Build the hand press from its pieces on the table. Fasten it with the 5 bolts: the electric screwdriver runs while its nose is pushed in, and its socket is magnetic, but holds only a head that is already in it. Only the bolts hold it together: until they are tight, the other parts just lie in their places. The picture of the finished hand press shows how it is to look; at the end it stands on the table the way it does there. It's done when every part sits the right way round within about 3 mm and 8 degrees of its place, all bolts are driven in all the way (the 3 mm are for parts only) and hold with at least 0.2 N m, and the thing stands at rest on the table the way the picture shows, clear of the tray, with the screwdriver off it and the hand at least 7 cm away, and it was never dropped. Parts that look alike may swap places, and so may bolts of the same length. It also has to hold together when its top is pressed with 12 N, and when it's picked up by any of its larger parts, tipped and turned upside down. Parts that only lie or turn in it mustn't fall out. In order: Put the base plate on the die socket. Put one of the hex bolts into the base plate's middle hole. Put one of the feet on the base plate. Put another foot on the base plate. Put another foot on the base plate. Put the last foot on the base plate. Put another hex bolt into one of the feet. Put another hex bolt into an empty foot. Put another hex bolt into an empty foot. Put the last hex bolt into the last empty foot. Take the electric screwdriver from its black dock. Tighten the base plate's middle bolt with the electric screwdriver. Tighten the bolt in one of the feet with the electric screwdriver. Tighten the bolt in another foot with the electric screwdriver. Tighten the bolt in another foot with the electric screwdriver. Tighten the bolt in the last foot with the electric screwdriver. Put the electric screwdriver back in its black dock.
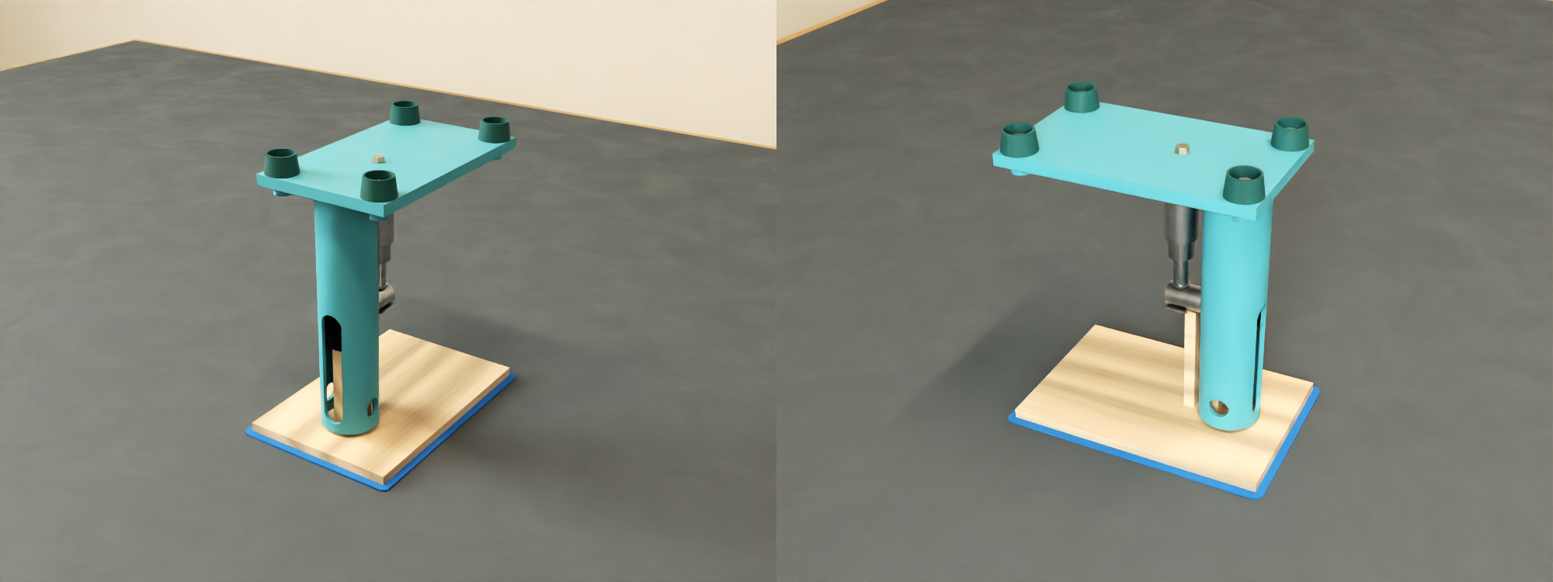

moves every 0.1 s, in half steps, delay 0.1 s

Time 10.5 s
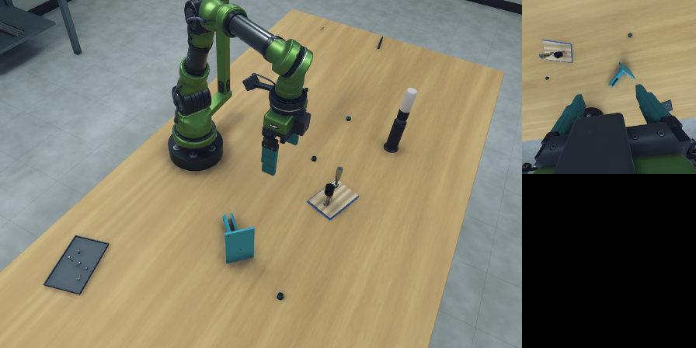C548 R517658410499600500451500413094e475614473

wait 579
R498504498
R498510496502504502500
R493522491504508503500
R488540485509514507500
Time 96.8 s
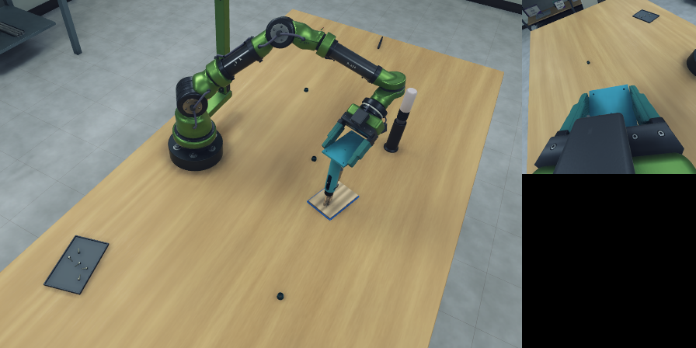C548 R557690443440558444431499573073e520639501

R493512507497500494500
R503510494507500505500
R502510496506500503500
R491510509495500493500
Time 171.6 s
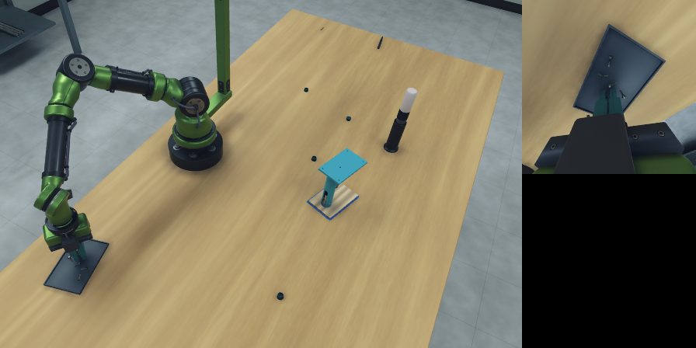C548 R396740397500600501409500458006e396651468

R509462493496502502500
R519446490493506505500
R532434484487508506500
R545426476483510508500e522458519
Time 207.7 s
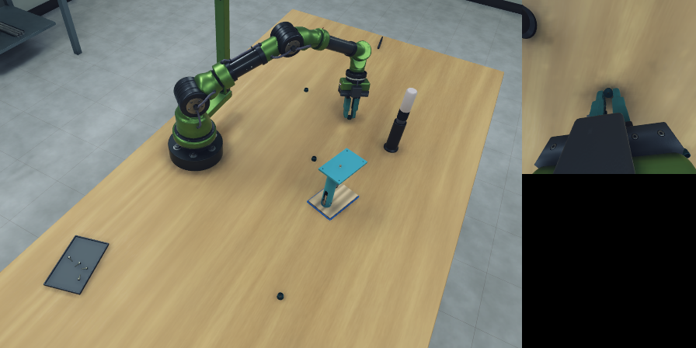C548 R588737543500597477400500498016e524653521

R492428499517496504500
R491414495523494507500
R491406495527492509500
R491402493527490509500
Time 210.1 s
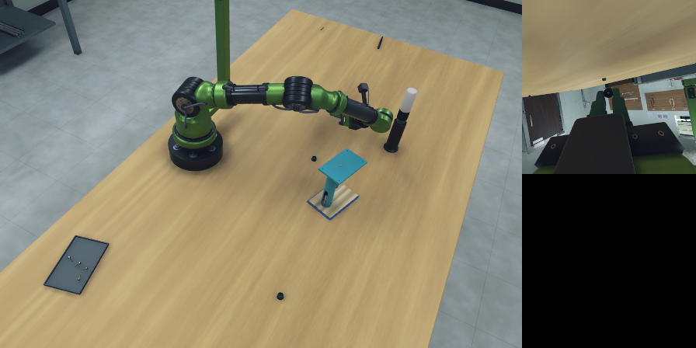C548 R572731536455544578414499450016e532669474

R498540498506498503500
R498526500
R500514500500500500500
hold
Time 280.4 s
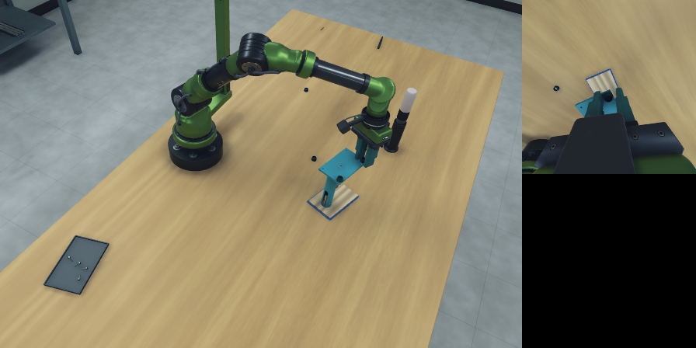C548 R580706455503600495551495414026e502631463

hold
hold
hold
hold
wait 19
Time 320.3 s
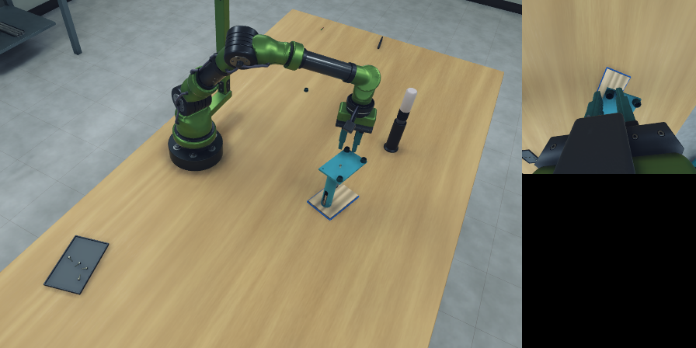C548 R569701467498600500597501476028e494626463

R490498568500490500500
R489522590500488500500
R490528598500488500500
R490528600500488500500
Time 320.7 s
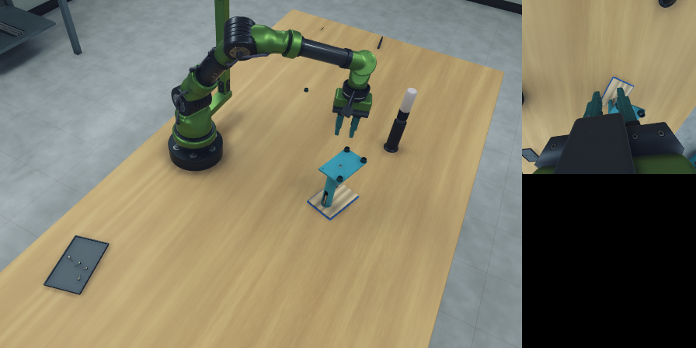C548 R567702482499600500599501483030e495623468

R488528600502486500500
R488530600502486500500
R488532600500488500500
R488530600500488500500
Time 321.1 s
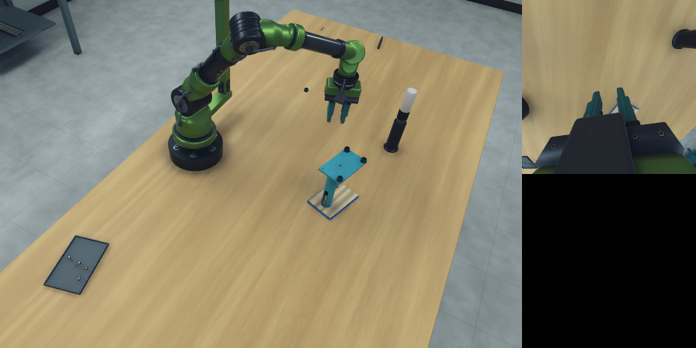C548 R565708504499600500600501493030e500624474

R486530598500488500500
R486528598502486500500e536518528
R488528600502486500500
R488528600500488498500
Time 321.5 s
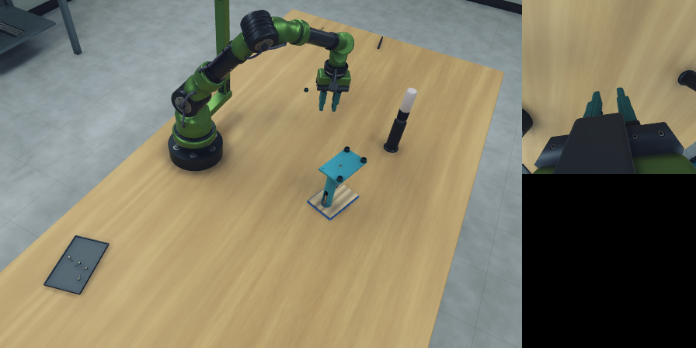C548 R562715526499600500600501503030e508628482

R488528600500488498500
R486528598502488500500
R486526598502488500500
R486526598500486500500
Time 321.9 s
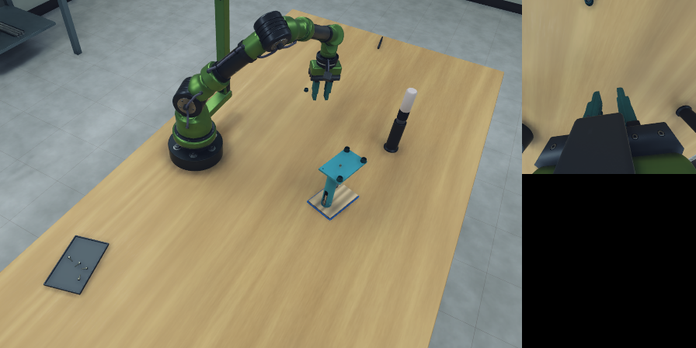C548 R559721548499600500599501512030e515633493

R486526598500486500500
R487528596502488498500
R487530594502488498500e524542562
R488534586502488500500
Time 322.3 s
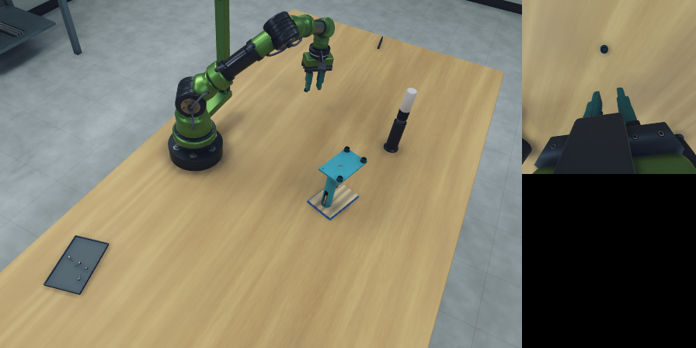C548 R556727569500600500598500522030e521642508

R490538570500490500500
R494538547
R496532521502498500500
R500522504
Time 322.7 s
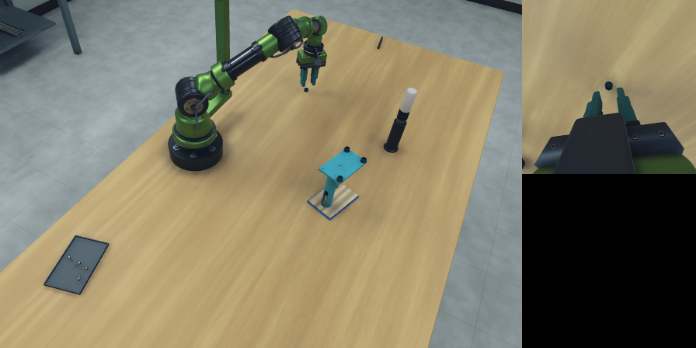C548 R554735582500600499596501527030e523649517

hold
hold
hold
hold
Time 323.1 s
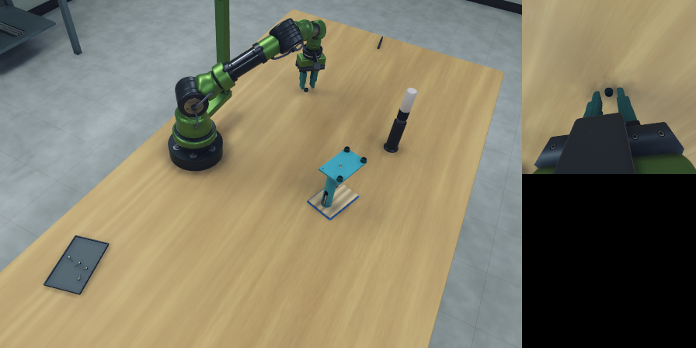C548 R554737582500600500596500527030e524649517

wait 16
R500502500
R500510500
R500516498
R500518498
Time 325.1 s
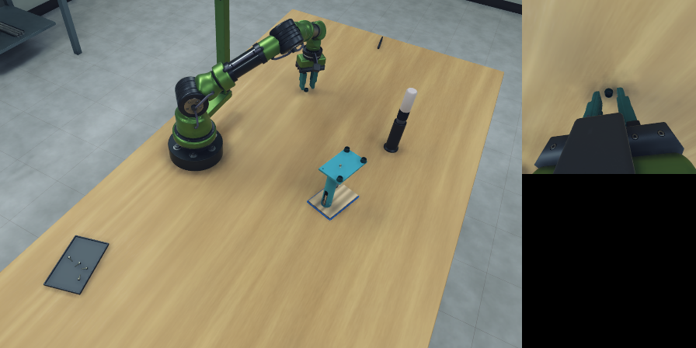C548 R554739582500600500596500527030e524650517

R500518500
hold
hold
R500500500500500500497
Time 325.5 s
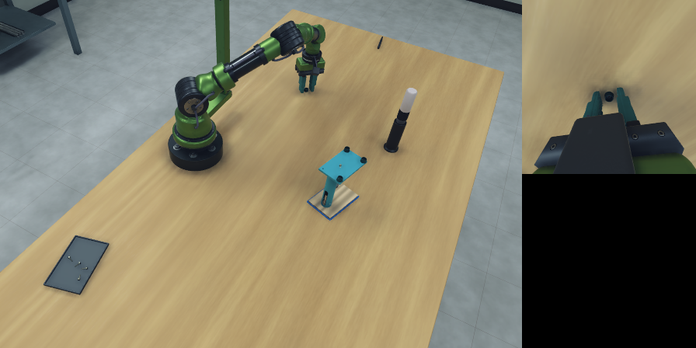C548 R554741582500600500596500527030e525651517

R500500500500500500496
R500500500500500500508
R500500500500500500508
R500500500500500500497
hold
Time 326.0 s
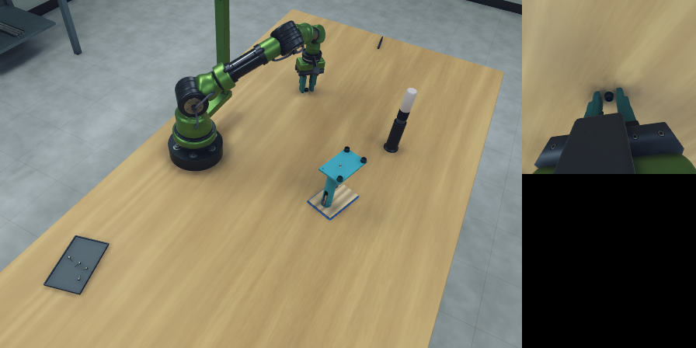C548 R554741582499600500596500527028e525651517

hold
hold
R500500500500500500497
hold
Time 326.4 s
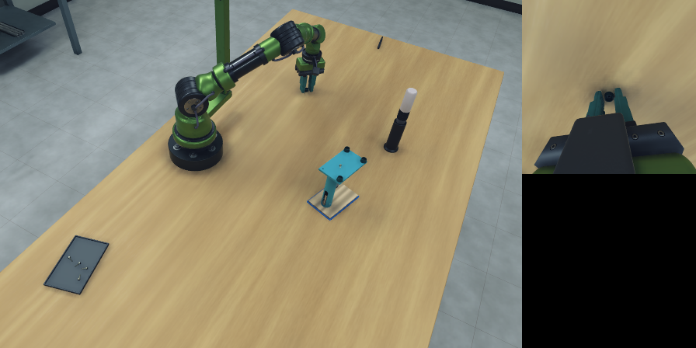C548 R554741582499600500596500527020e525651517

R500500500500500500497
hold
R500500500500500500497
hold
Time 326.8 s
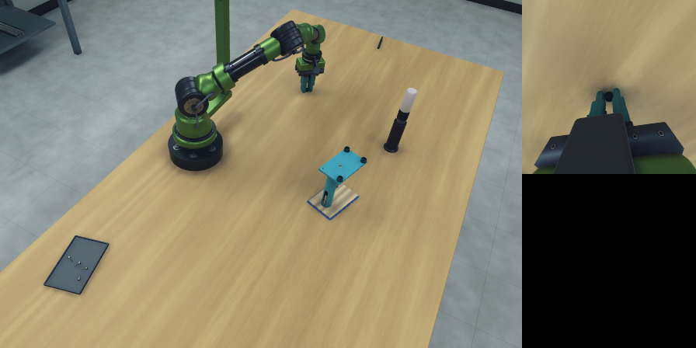C548 R554741582499600500596500527016e525651517

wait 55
R500498500
R500492498
R500482496
R498470484
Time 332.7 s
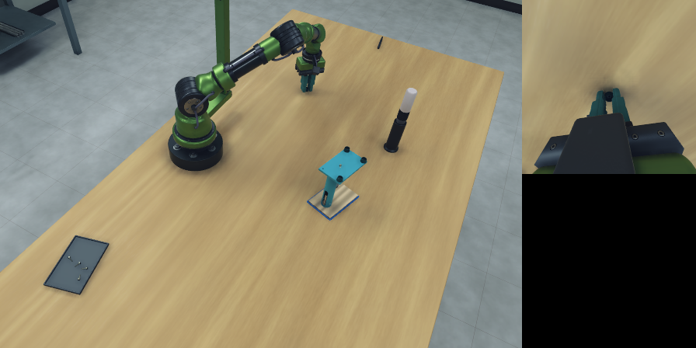C548 R554739581500600500596500527016e524650516

R498460468
R497458446
R495464428
R497470412e481458428
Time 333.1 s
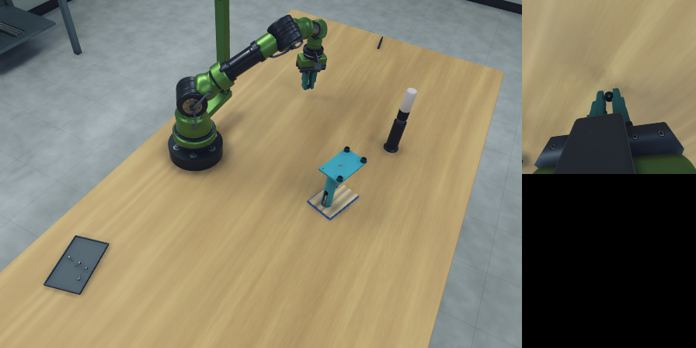C548 R553731571500600500596500527016e521641507

R501472405
R502474401
R500474401
R498474403
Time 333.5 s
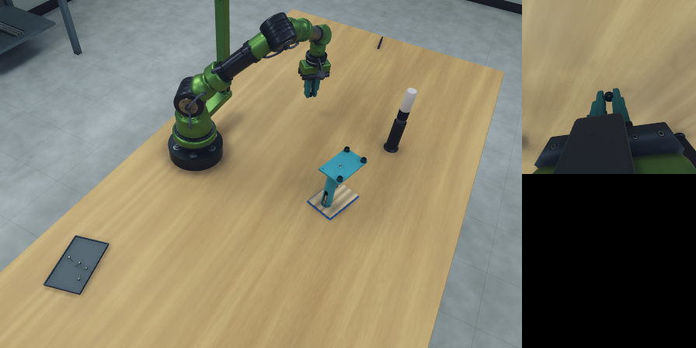C548 R553725549500600501596500527016e515633491

R499472405
R499472405e455472443
R498474403
R499476405
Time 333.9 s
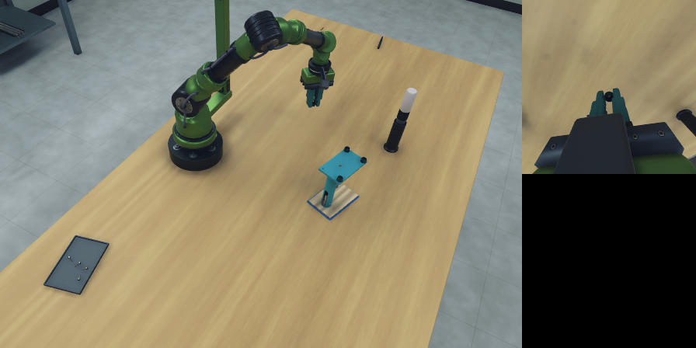C548 R553719529500600500596500527016e504626479

R497476406
R495476406
R497476406
R497476406e452488470
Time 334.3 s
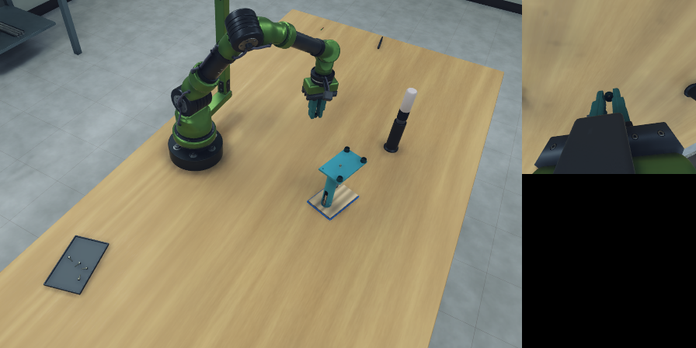C548 R552713508499600500596500528016e493621471

R496476404
R498476403
R503476405
R503474405
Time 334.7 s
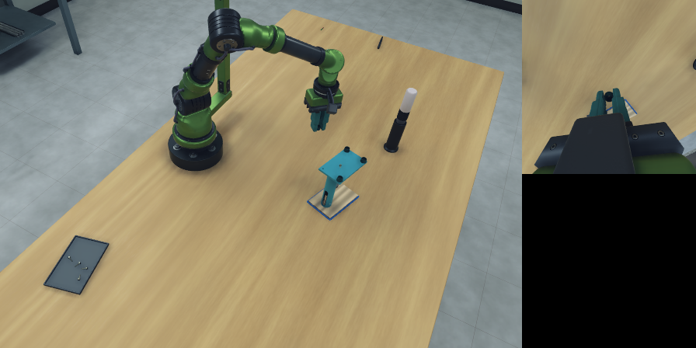C548 R552708487499600500596501528016e484620466

R498472403
R496474404
R496476404e477506475
R498478403
